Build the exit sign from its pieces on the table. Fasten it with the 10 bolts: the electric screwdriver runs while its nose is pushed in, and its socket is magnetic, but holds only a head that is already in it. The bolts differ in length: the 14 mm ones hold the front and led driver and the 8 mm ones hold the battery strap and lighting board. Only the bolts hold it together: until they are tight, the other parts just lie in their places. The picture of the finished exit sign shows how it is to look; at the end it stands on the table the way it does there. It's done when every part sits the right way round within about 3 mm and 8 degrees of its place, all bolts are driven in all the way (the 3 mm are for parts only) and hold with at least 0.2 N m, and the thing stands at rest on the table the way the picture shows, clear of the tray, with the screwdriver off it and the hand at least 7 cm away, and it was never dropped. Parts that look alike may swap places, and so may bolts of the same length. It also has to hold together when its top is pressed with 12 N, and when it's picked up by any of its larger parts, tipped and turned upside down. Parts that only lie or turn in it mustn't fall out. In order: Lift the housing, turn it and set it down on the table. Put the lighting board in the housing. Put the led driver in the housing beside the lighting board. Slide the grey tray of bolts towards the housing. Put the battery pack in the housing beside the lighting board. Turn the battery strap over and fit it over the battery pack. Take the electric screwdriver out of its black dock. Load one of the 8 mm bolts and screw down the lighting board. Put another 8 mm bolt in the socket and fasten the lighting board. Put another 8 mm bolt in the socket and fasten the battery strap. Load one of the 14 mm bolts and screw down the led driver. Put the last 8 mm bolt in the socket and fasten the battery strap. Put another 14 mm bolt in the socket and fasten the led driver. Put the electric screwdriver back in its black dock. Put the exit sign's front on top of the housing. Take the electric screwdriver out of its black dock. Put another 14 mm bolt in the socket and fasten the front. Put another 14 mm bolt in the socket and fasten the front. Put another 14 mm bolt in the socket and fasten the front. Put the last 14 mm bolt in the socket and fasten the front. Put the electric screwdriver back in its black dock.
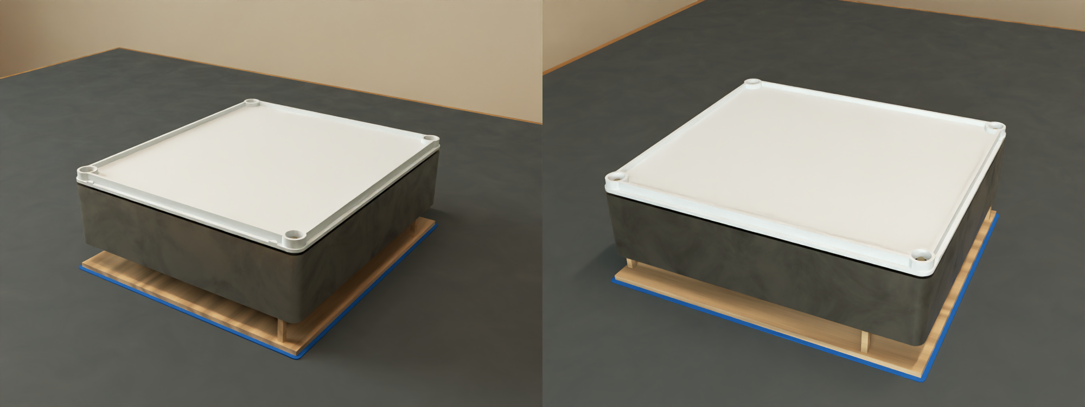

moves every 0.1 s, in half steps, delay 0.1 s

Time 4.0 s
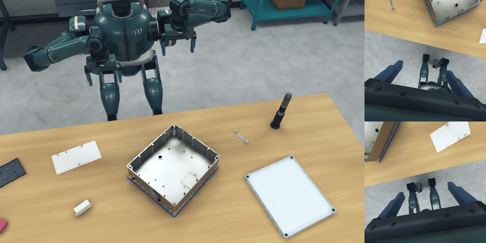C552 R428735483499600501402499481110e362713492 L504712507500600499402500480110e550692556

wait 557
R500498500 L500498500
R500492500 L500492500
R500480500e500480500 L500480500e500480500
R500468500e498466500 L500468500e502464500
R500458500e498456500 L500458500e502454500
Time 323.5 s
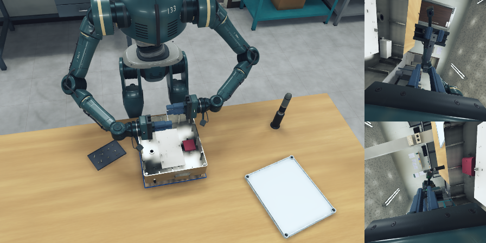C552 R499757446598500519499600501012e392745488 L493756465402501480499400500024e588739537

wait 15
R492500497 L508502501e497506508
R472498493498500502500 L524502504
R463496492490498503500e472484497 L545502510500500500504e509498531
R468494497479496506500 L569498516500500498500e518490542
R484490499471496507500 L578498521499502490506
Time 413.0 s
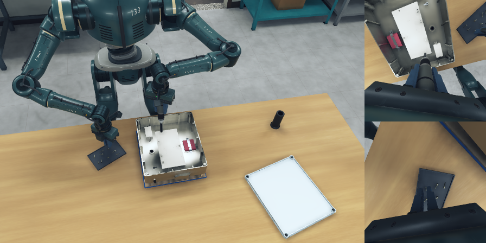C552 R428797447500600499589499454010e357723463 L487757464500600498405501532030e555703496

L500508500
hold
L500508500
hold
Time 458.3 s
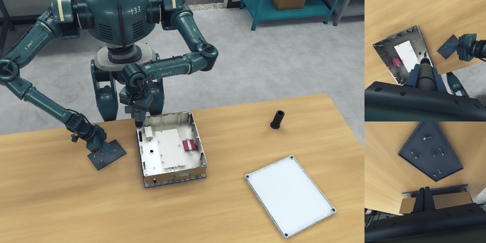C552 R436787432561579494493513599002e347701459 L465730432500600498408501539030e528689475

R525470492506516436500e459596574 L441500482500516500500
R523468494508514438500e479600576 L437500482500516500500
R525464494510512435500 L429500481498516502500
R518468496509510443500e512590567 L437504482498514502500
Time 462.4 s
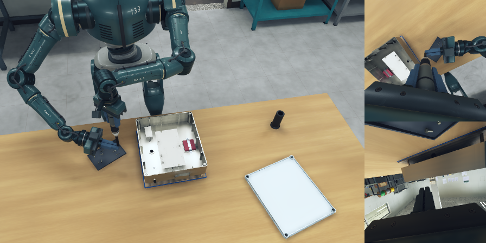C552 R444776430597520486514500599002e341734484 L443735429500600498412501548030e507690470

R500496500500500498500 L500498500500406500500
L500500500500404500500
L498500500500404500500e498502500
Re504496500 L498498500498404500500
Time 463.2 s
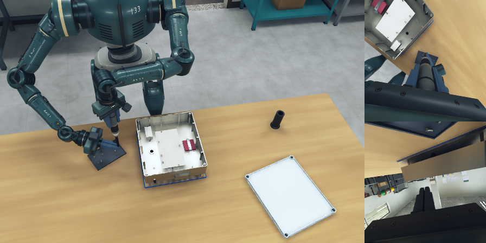C552 R444776430597519486514500599002e341733484 L444735429501600498435499424030e506692470

L498498500500472500500
hold
L500498500
hold
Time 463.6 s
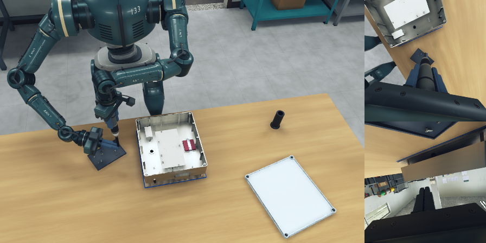C552 R444776430597519486514499599002e341733484 L444735429502600499460500408030e505692470

hold
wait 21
R500502500500500500514
R500502500500500500508
hold
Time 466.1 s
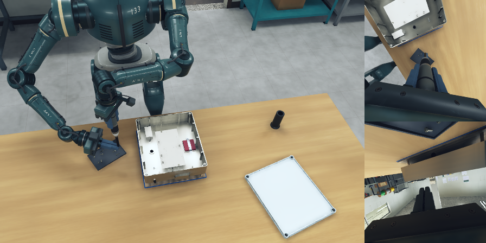C552 R444776430597519486514499599002e341734484 L444735429502600499460500408030e505692470

hold
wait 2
R494498501 L504492502500502500500
R478494504 L512478505500506500500
R465498505511500507500 L533474513500518500500
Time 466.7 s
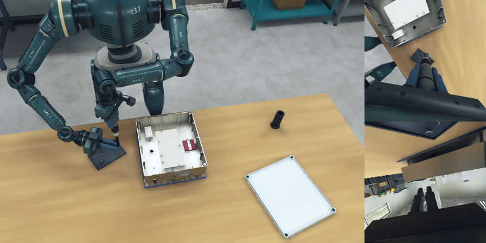C552 R443776430597519486514499599010e341734485 L444734430502600499459499409030e506692470

R468506503532502519500 L562486524500536500500
R476514502549504531500 L588498530500550500500e596492521
R480520502559506538500 L597504533502554500500
R480522502562508542500 L597504535502556500500e599494535
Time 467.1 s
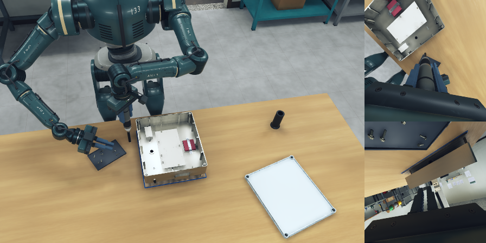C552 R437777431593537492518476595010e336724480 L458732434501600498435499424030e519691472

R480522502562512544500 L597504535502556500500
R480522500562518548500e536414433 L599504535500556500500
R480520500558522550500 L597504537500556500500
R480522502553526551500 L597506537500556498500
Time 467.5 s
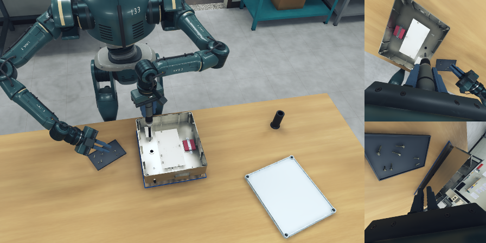C552 R433782431576565506540447575010e339707466 L479733442500600498410499456030e539691481

R478524502551530555500 L595508537502556498500
R478518500545532556500 L595506535502556498500
R476516500541534558500e568464462 L595506535500556500500
R476516502537536560500e563488472 L593508535500554500500
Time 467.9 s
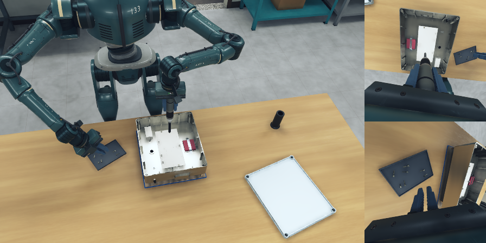C552 R428786431548585519574448543010e352693455 L499735449500600498400500496030e555692495

R476518502530538563500e562500478 L587512532502552500500
R478518502526538563500e566508480 L570522525502542498500
R480522502523538558500e566522486 L541540514500526498500
R484530502516530548500 L518554506
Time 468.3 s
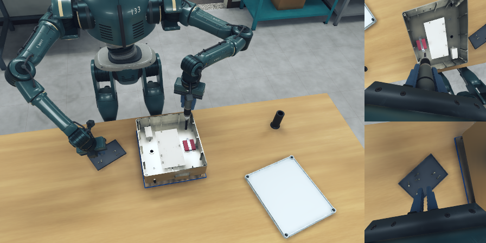C552 R424789431519594529596477514010e366692450 L514738455499600499404500527030e566692510

R492538501507518529500 L506556501500502500500
R498536502503508512500 L504554500
R500520500 L502542500
R500504500 L498526502
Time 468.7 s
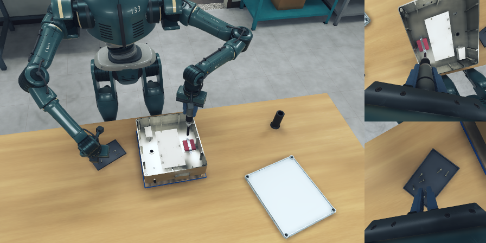C552 R422797431501594535600500498010e376698449 L517751455500600499405500531030e567696513

L498510502
hold
L500498500
hold
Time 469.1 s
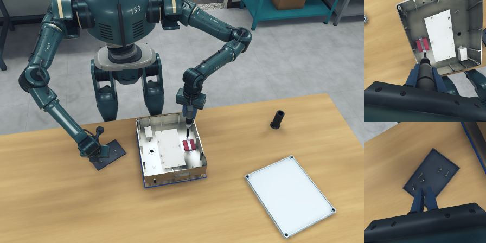C552 R422797431501594535600500498010e376698449 L517754456500600499405500531030e567698513

hold
hold
hold
hold
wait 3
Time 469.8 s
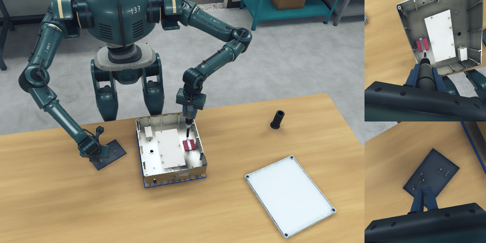C552 R422797431501594535600500498010e376698449 L517754456500600499405500531030e567698513

hold
hold
hold
hold
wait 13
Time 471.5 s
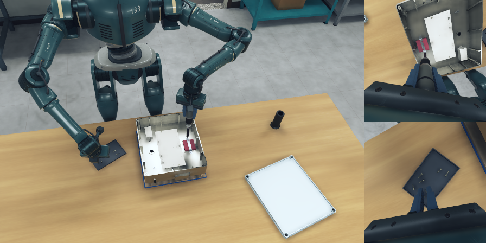C552 R422797431501594535600500498010e376698449 L517754456500600499405500531030e567698513

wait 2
L500502500
L500506498
L500506498
L500504498
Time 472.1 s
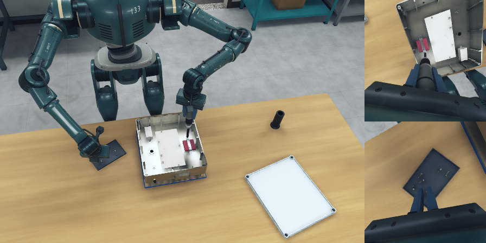C552 R422797431501594535600500498010e376698449 L517755455500600499405500531030e567698513

L500502500
L500502500
L500502500
hold
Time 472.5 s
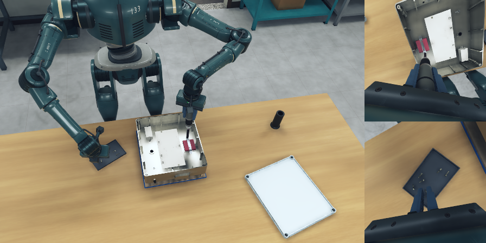C552 R422797431501594535600500498010e376698449 L517756455500600499405500531030e567698513

hold
hold
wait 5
L500502500
L500504500
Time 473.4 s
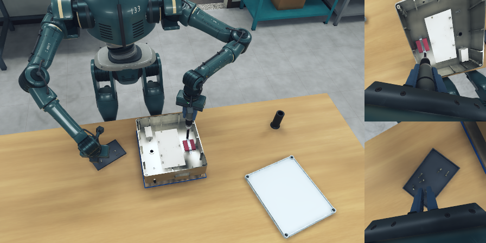C552 R422797431501594535600500498010e376698449 L517756455500600499405500531030e567698513

hold
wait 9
L500500502
hold
hold
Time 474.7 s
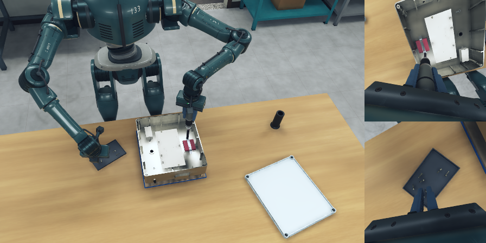C552 R422797431501594535600500498010e376698449 L517757455500600499405500531030e567699513

hold
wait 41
L500502500
L500506500
L500508500
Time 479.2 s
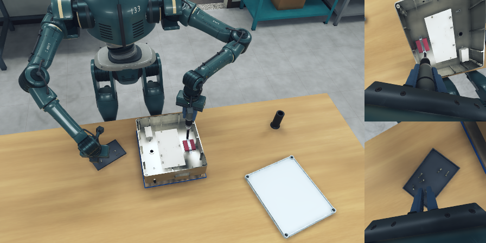C552 R422797431501594535600500498010e376698449 L517757455500600499405500531030e567699513

L500510500
hold
L500508500
L500508500
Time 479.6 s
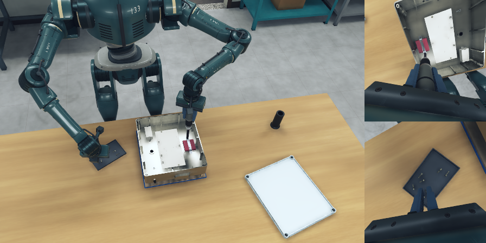C552 R422797431501594535600500498010e376698449 L517757455500600499405500531030e567699513

L500510500
hold
hold
hold
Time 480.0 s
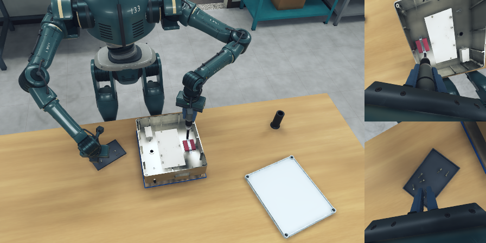C552 R422797431501594535600500498010e376698449 L517758455500600499405500531030e566699513

L500510500
hold
hold
L500510502
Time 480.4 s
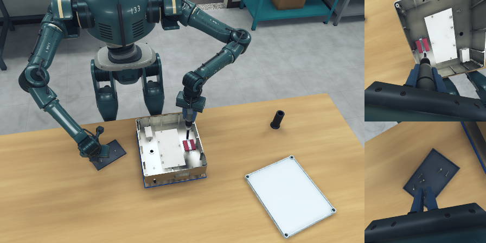C552 R422797431501594535600500498010e376698449 L517758455500600499405500531030e566699513

hold
hold
L502510500
hold
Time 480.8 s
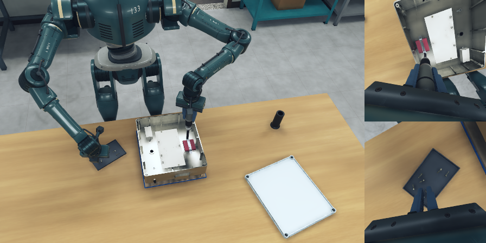C552 R422797431501594535600500498010e376698449 L517758455500600499405500531030e566699513

L500510500
hold
hold
L500510500
